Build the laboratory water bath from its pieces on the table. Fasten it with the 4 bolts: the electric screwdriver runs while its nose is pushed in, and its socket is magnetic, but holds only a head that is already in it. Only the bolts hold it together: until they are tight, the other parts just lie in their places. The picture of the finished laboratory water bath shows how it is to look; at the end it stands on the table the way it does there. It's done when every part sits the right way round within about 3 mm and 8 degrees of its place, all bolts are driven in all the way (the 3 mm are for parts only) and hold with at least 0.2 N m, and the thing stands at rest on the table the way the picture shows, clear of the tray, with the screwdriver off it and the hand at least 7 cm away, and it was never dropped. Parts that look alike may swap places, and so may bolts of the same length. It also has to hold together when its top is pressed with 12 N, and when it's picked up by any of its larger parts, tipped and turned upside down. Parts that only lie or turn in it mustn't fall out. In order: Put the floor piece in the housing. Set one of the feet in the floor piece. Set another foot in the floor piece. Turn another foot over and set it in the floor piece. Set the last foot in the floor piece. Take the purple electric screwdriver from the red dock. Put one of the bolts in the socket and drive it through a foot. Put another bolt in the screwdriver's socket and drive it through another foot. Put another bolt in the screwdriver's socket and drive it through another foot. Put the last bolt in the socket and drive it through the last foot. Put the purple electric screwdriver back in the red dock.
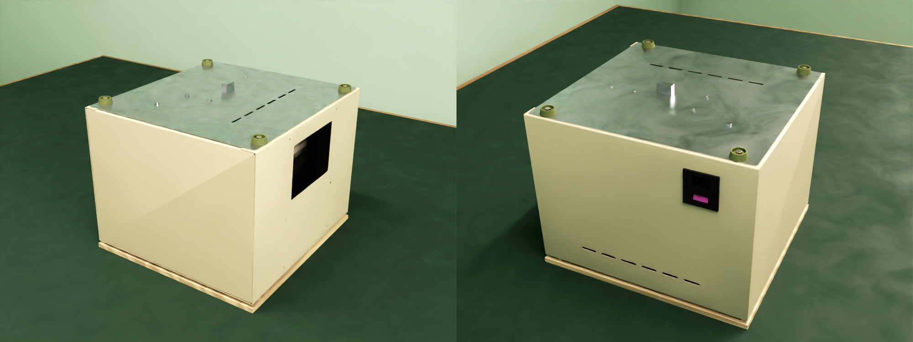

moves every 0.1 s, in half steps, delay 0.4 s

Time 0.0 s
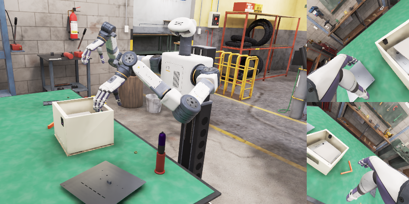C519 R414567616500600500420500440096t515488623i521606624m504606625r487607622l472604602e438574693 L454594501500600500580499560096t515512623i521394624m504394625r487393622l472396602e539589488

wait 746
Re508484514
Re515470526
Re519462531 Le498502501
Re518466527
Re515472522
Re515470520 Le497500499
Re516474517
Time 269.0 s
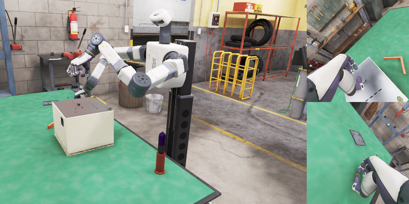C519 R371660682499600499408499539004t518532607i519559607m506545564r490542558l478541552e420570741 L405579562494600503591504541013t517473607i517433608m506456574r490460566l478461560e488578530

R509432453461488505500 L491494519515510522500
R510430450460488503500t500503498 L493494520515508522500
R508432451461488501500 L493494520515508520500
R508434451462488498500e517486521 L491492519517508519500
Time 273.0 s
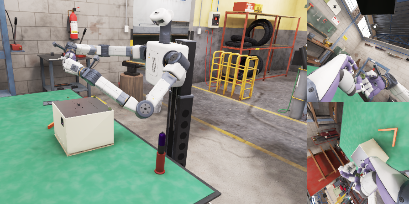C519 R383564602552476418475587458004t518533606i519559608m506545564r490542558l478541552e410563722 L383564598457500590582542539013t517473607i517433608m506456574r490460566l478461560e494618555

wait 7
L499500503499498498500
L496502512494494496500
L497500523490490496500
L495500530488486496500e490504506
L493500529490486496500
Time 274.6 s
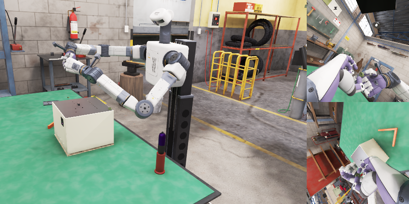C519 R383564602552476418475587458004t518533606i519559608m506545564r490542558l478541552e410564722 L382565602450507586580543542013t517473607i517433608m506456574r490460566l478461560e492618556

L497500503
L499500503
hold
hold
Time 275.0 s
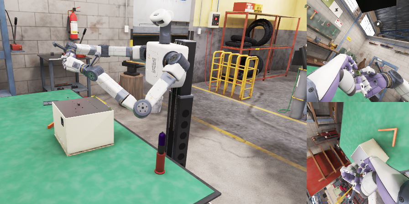C519 R383564602552476418475587458004t518533606i519559608m506545564r490542558l478541552e410564722 L381565605448509585579542544013t517473607i517433608m506456574r490460566l478461560e491617556

hold
hold
hold
Rt500503498
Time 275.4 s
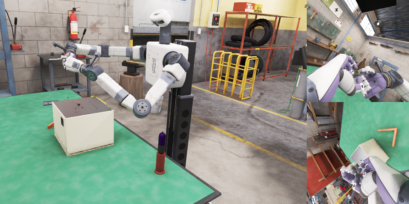C519 R383564602552476418475587458004t518533607i519559608m506545564r490542558l478541552e410564722 L380565606448509585579542544013t517473607i517433608m506456574r490460566l478461560e491617556

hold
hold
L502500499
L504498498
L503498497
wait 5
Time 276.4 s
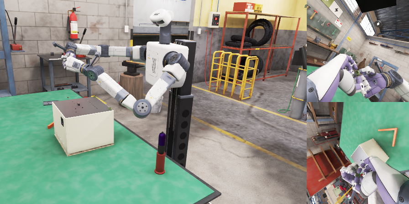C519 R383564602552476418475587458004t518533607i519559608m506545564r490542558l478541552e410564722 L381565605448509585579542544013t517473607i517433608m506456574r490460566l478461560e491617556

Lt500495500i500505500
hold
Li501505500
Ri500497499 Li501505500
Li501505500
Lt500504500i500505500
Lt501501499i500501499
Lt501497498i500502498m500500497r500500497l501500497
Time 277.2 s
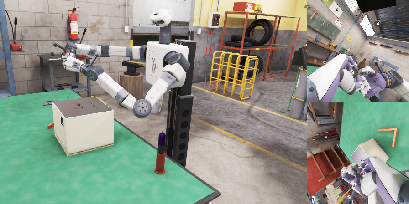C519 R383564602552476418475587458004t518533607i519559608m506545564r490542558l478541552e410564722 L381565605448509585579542544006t517468607i518438608m506456574r490460566l478461560e491617556

Lt501496498i501502497
Lt500496499i500504498m500500497r500500497
Li501504499m500500497r500500497l500500498
Lm500500497r500500497l500500498
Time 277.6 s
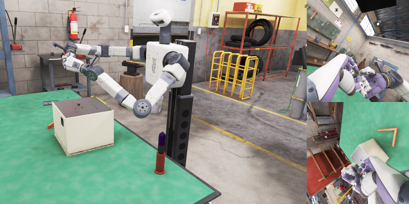C519 R383564602552476418475587458004t517533607i518559608m506545564r490542558l478541552e410564722 L381564605448509585579542544007t517470607i518441608m506456574r490460566l478461560e491617556

Lm500500497r500500497l500500498
Lm500500497r500499497l501499498
Li500504498m500500497l500499498
Lm500500497
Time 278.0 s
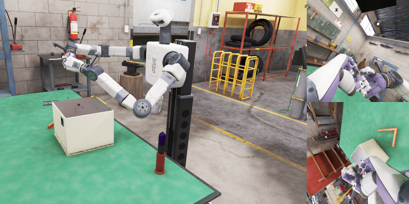C519 R383564602552476418475587458004t517533607i518559608m506545564r490542558l478541552e410564722 L381564605448509585579542544004t518467606i518441608m506456570r490460562l479461556e491617556

Rt500501499i500498499 Lm500499498r499499499l500499499
Rt500501500i500499500 Ll500499499
Rt500498500i500502500
Rt500495501i499504500 Lr500499499
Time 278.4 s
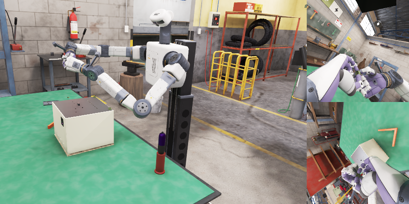C519 R383564602552476418475587458004t517533607i518559608m506545564r490542558l478541552e410564722 L381564605448509585579542544003t518467606i518441608m506456566r491459559l479460553e491617556

Rt500493501i499508500m500500502r500499502l500500501
Rt500495500m500499505r500498503l501498503
Rt500499499m500500506r500497504l501497503
Ri500501500m500500506r500499505l500499505
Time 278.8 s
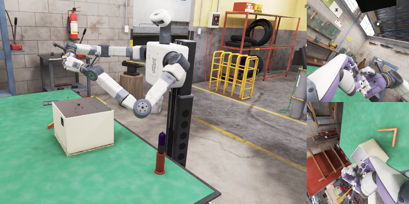C519 R383564602552476418475587458005t517532607i518559608m506545564r490542558l478541552e410564722 L381564605448509585579542544004t518467606i518441608m506455564r490458558l478459552e491617556

Rm500500505
Rr500501503
Rl501500502
Rm500500501r500500502
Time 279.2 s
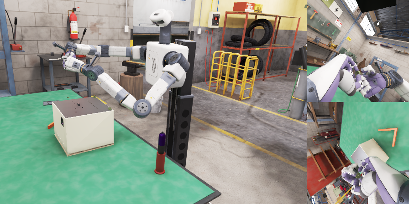C519 R383564602552476418475587458014t517526607i517567608m506544570r490539561l479538555e410564722 L381565605448509585579542544004t518467606i518441608m506455564r490458557l478459552e491617556

hold
Rr500500501
hold
hold
hold
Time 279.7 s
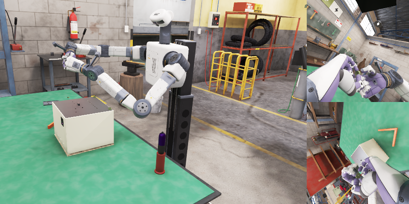C519 R383564602552476418475587458013t517527606i517567608m506544574r490540566l479539560e410564722 L381565605448509585579542544004t518467606i518441608m506455564r490458557l478459552e491617556

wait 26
Lt500498498
hold
hold
hold
hold
hold
R498502505
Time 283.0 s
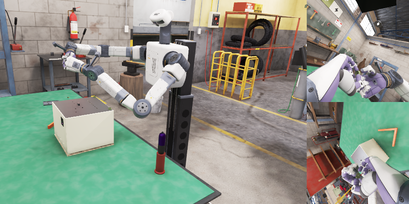C519 R383564602552476418475587458013t517527606i517567608m506544574r490540566l479539560e410564722 L381565605448509585579542544003t518466606i518441608m506455564r490458557l478459552e491617556

R490504517
R480508534 Lt500499499
R470512549
R465516558e509520522
R461518562
R465518556
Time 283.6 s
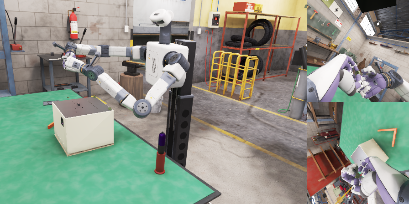C519 R382564604552476418475587458013t517527606i517567608m506544574r490540566l479539560e411565723 L381564605448509585579542544003t518466606i518441608m506455564r490458557l478459552e491617556

R472512546
R484508528
R492502512
hold
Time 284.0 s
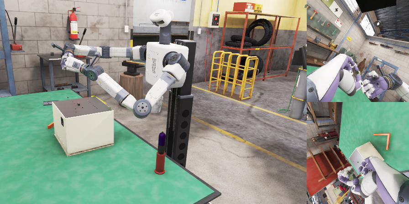C519 R376567614552476418475587459013t517527606i517567608m506544574r490540566l479539560e412568727 L381565605448509585579542544003t518467606i518441608m506455564r490458557l478459552e491617556

hold
hold
hold
hold
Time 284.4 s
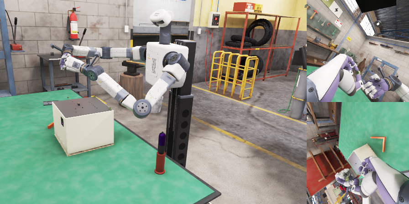C519 R372569621552476418475587458013t517527606i517567608m506544574r490540566l479539560e413569728 L381564605448509585579542544003t518467606i518441608m506455564r490458557l478459552e491617556

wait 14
Lt499499499
hold
hold
hold
hold
